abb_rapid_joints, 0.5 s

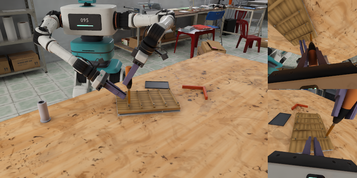R joints 84 -10 -113 58 -34 27 -62, 465 286 54, -4 80 -60, 100 5 0, 12. L joints 104 56 -106 69 -52 83 98, 532 318 172, -1 -50 -87, 100 -2 0, 30. Torso joints 297. Base. Camera 1405 475 580, -88 -12 -45, -14 99 0
T_ROB_R: MoveAbsJ [83.6,-9.7,-112.9,57.8,-34.0,26.6,-62.1], vmax, fine, tool0;
T_ROB_R: g_MoveTo 12.0;
T_ROB_L: MoveAbsJ [103.9,55.7,-106.4,68.5,-51.7,83.5,98.0], vmax, fine, tool0;
T_ROB_L: g_MoveTo 30.2;
Set_torso [296.5];
Set_base [0.0,0.0,0.0];

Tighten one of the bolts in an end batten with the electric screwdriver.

T_ROB_R: MoveAbsJ [83.2,-9.8,-112.9,57.5,-34.1,26.6,-62.4], vmax, fine, tool0;
T_ROB_L: MoveAbsJ [103.7,55.7,-106.4,68.6,-51.7,83.2,97.9], vmax, fine, tool0;
T_ROB_L: g_MoveTo 0.0;
